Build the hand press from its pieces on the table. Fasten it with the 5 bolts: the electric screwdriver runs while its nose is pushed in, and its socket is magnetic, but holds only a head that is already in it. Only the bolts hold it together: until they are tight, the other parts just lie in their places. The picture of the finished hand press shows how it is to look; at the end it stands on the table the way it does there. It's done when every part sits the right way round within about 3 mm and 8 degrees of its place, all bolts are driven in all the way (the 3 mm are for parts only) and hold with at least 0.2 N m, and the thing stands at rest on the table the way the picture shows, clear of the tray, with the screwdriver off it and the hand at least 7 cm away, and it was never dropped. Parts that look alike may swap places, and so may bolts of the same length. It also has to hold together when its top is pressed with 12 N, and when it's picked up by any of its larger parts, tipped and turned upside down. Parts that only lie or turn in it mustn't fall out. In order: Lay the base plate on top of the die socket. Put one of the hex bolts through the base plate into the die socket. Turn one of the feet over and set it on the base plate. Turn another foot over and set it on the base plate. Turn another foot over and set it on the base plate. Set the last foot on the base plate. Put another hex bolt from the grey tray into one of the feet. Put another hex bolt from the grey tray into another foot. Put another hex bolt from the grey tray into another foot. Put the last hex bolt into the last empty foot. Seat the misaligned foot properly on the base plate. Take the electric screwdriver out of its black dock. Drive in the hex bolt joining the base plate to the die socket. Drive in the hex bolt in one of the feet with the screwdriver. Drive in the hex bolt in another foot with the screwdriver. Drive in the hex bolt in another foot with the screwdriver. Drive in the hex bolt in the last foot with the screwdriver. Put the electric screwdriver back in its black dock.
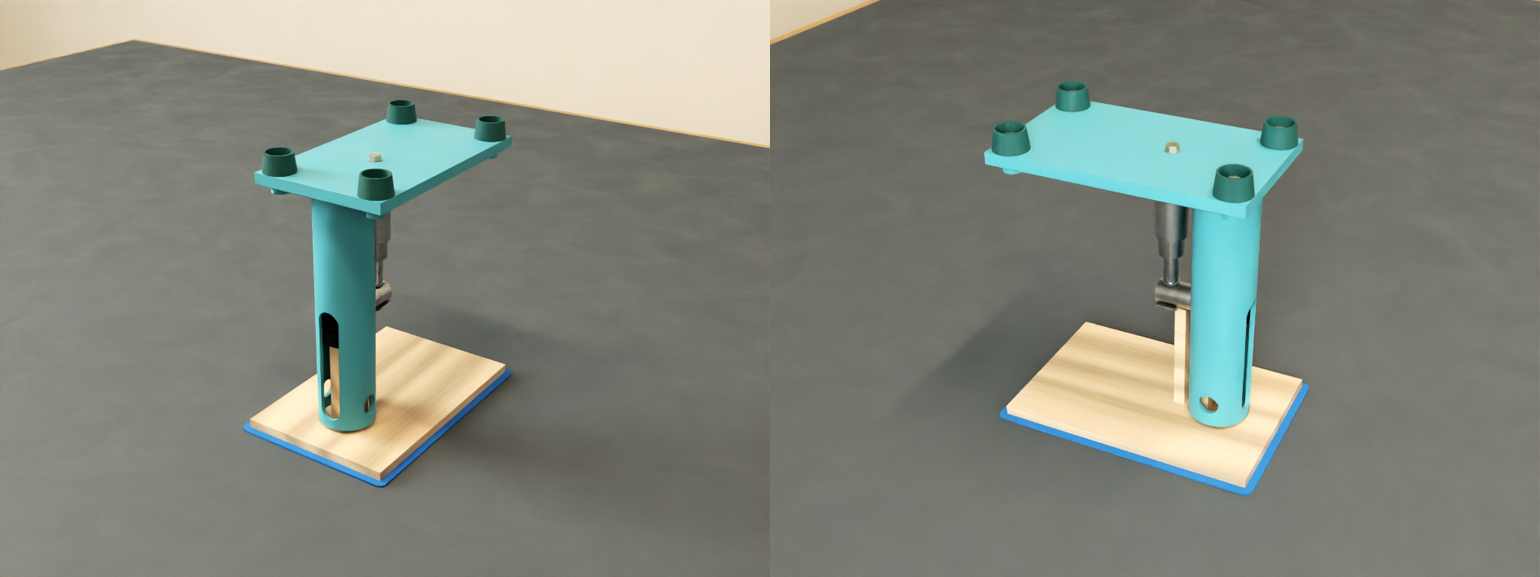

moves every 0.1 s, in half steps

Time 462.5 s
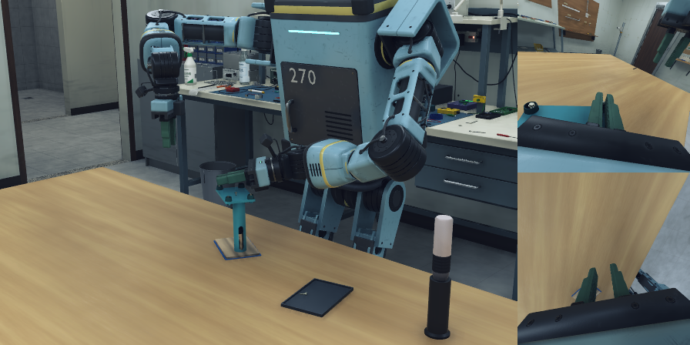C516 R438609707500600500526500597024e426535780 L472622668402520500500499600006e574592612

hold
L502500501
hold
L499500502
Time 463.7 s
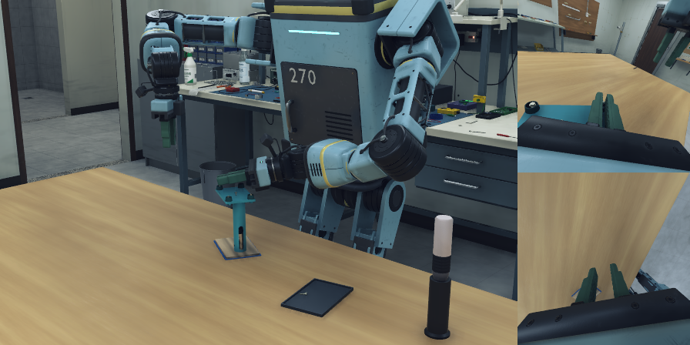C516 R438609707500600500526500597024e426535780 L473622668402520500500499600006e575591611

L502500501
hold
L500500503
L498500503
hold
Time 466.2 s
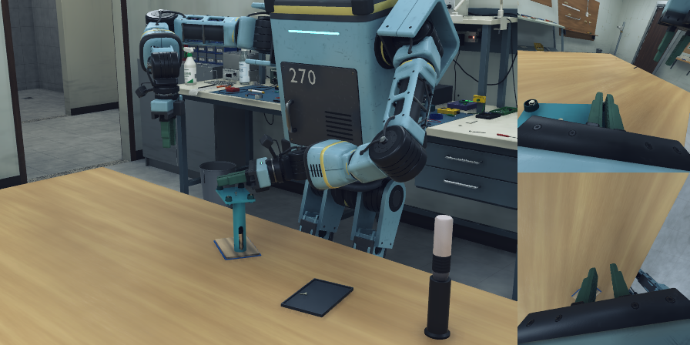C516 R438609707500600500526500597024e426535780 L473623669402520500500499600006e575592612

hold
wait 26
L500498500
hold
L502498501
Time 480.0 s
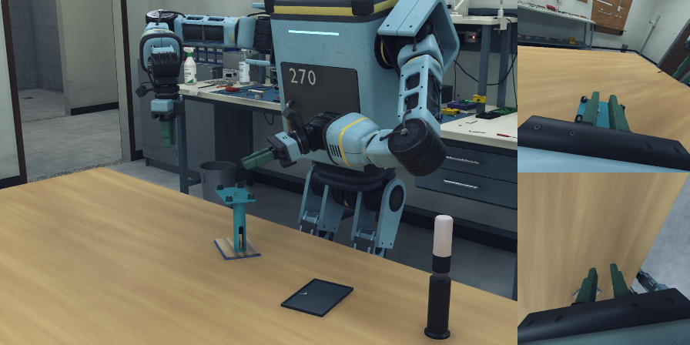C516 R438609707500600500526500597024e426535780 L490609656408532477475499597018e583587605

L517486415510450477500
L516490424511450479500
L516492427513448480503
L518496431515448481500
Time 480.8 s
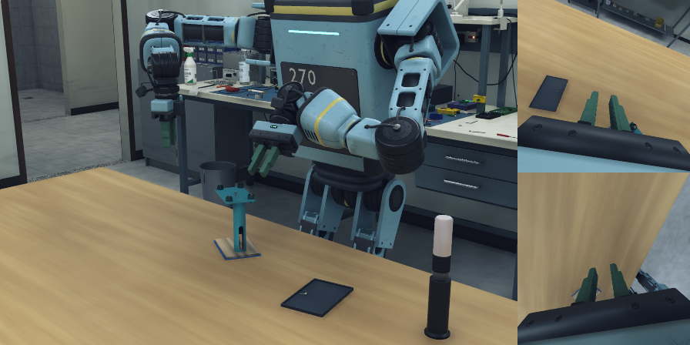C516 R438609707500600500526500597024e426535780 L499606623462566435413499550021e574586607

L519506446520452490500e472420461
L520508447520452493503e482428468
L523510450522452494500e496454479
L525514451524452495504e507472485
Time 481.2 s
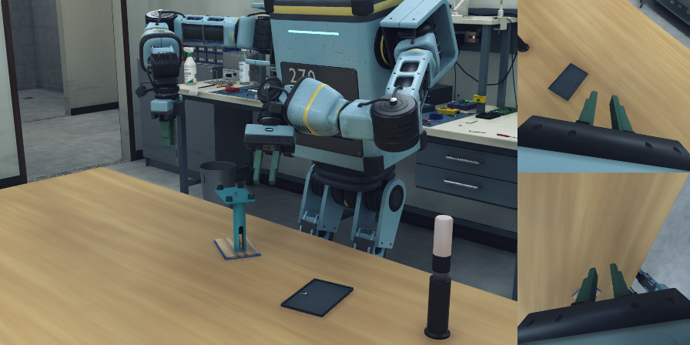C516 R438609707500600500526500597024e426535780 L503608612489577438401499516024e571572600

L524518453524452498500e511474486
L523520454524450501500e514470485
L524524455526450502500e518470483
L526528460525452504500e522472484
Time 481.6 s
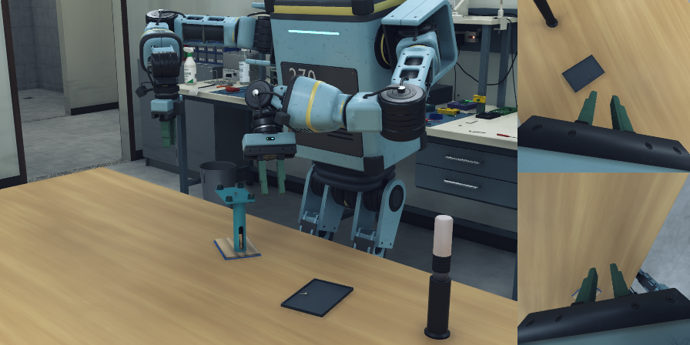C516 R438609707500600500526500597024e426535780 L508612602510588453402499478026e574566597

L526530462522452507500e527478485
L526532462523450510505
L528538466521452511500
L530544468520452513500
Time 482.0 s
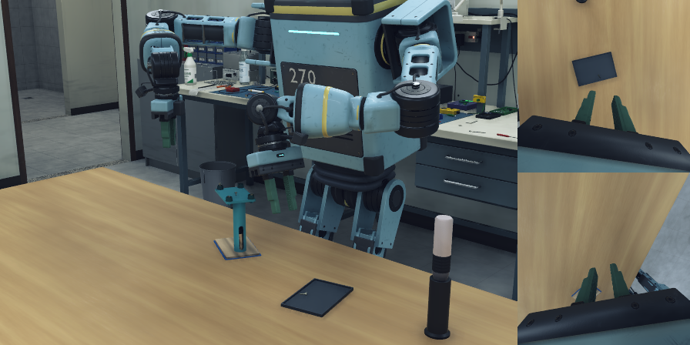C516 R438609707500600500526500597024e426535780 L514620594517595474417500444031e581565595

L530548470519450515497
L532554474517452518500
L532562474514452518500
L531574479513452520500
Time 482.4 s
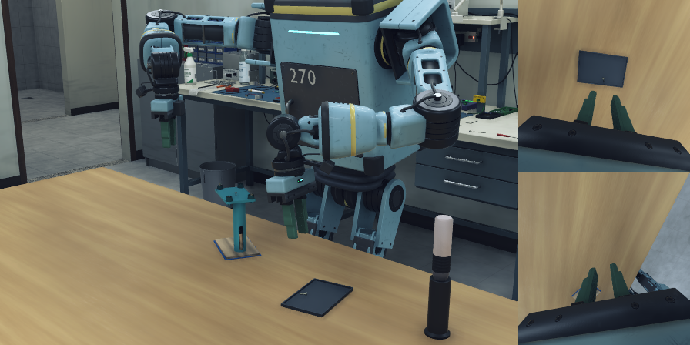C516 R438609707500600500526500597024e426535780 L520630589513599490439500421028e591571596

L529586482513454520500
L521588489509462517500
L511586496504476511500
L504572501501490506500
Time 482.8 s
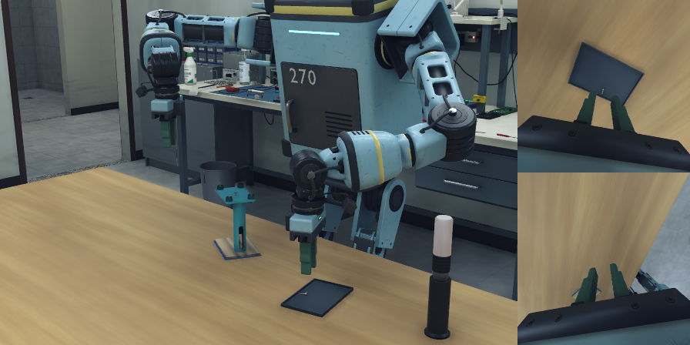C516 R438609707500600500526500597024e426535780 L526650585501600501468501405028e599578599

L502554501
L500532500
L500514500
hold
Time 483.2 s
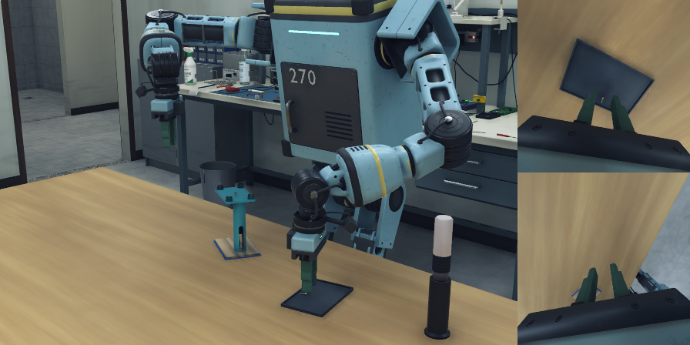C516 R438609707500600500526500597024e426535780 L526658586500600501469501405028e598582601

hold
hold
hold
L500500500
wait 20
L500502500500498500496
L500504500
L500506500500500500495
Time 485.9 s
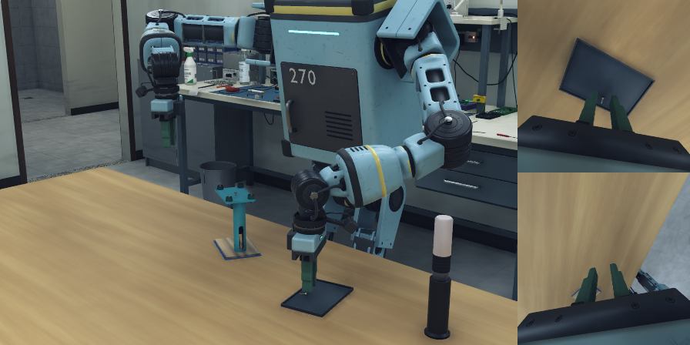C516 R438609707500600500526500597024e426535780 L526658586500600501470501405024e598582601

L500506500
L500508500500500500495
L500508500
L500508500
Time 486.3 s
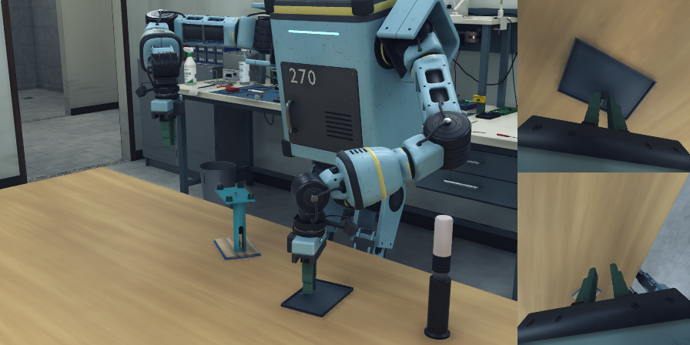C516 R438609707500600500526500597024e426535780 L526660585500600501469501405014e598582601

L500508500
L502510501
L502510501
L500508500
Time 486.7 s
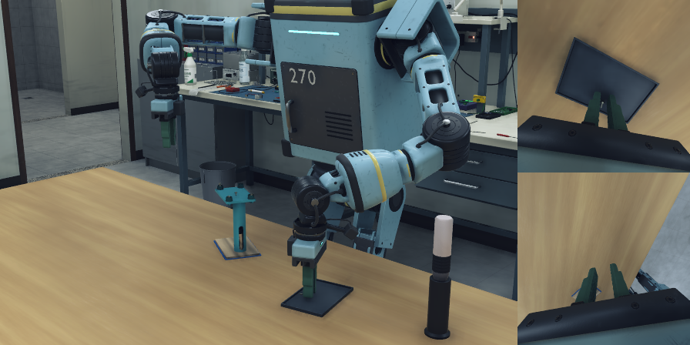C516 R438609707500600500526500597024e426535780 L526662586500600501469501405014e598583602

L498506499
hold
hold
L500502500500500500486
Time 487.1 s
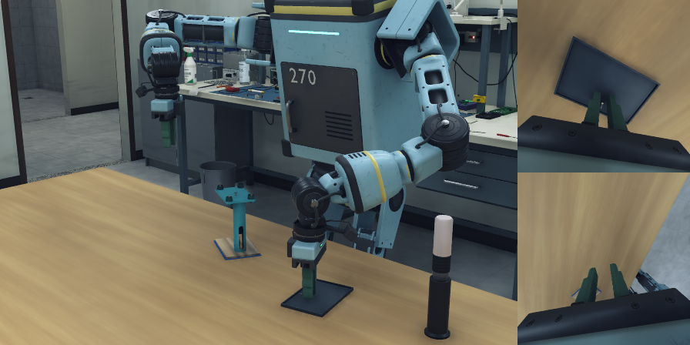C516 R438609707500600500526500597024e426535780 L526663585500600500469501405014e597583602

hold
hold
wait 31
L500498500
L500484500
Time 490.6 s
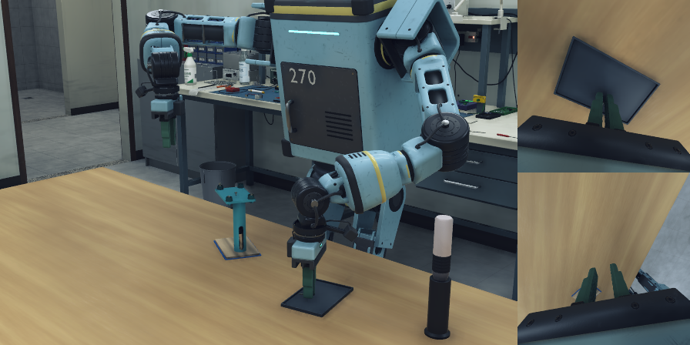C516 R438609707500600500526500597024e426535780 L526663585500600500469500405006e597583602

L502462501498496499500
L502438507499486494500
L504426518499476489500
L507424533496462482500
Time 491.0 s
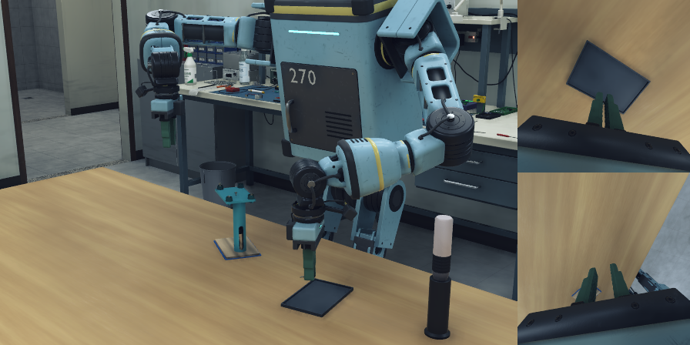C516 R438609707500600500526500597024e426535780 L526651587504600500479500402006e599580600

L510430546497452478500
L511440551500450474500
L510450553502450474500
L509458555504448475500e470492497
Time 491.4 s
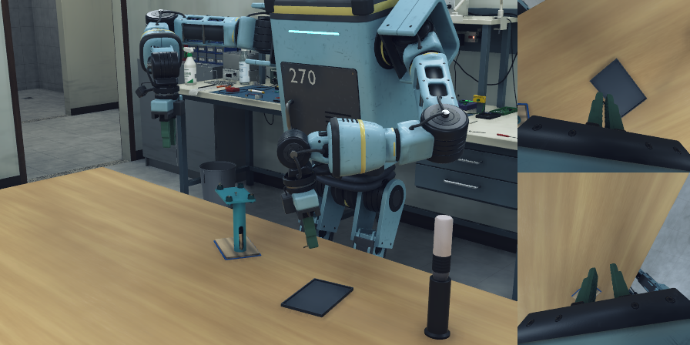C516 R438609707500600500526500597024e426535780 L529637598521598503515500401006e594578599

L509462555505448476500e473476489
L507464556510450477500e474464485
L506466555511450479500
L504468554513450480500e486494499
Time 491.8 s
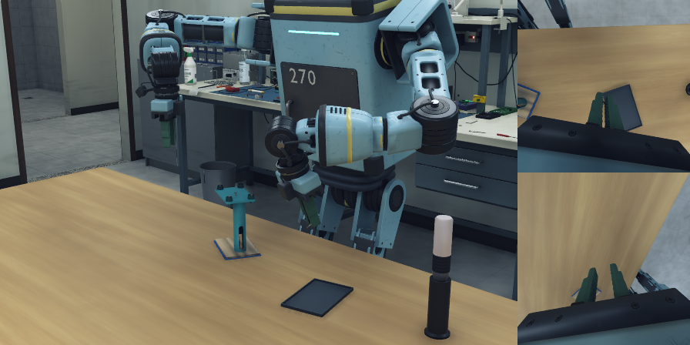C516 R438609707500600500526500597024e426535780 L530629609533592519550499414006e589573597

L503472555516448479500
L501472554517448481500
L500474556518450483500
L499474557518450486500
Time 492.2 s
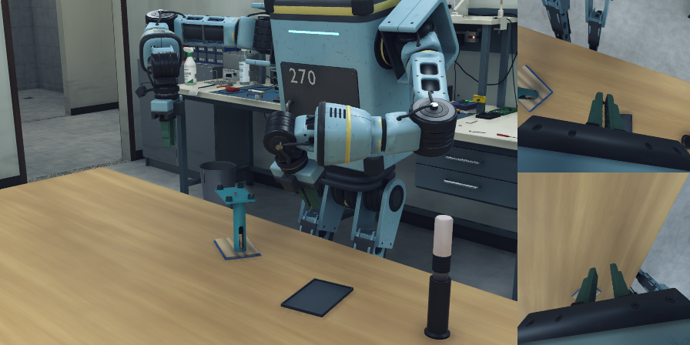C516 R438609707500600500526500597024e426535780 L530623621534584543579499439006e589575598

L499476554521450489500
L497476553523448490500
L494476554523448490500
L491476554523450493500
